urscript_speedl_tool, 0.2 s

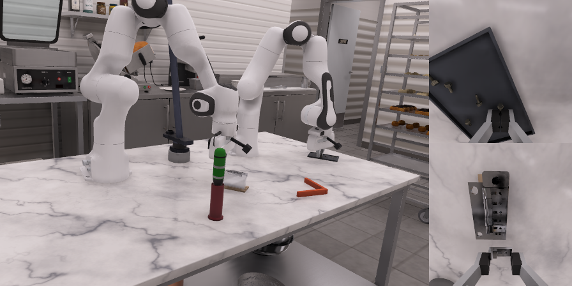R 52 400 1302, -1 100 1, -34 1 -94, 27. L 570 482 1798, 1 100 0, -73 0 -68, 2. Camera 1257, 2 25 97, 100 -6 0

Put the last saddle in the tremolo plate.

speedl(in_tool([0.011, -0.032, 0.051, -0.05, 0.01, 0.06]), a=5) # right
rq_move(255) # right
speedl(in_tool([0.000, 0.000, 0.000, 0.00, 0.00, 0.00]), a=5) # left
rq_move(255) # left
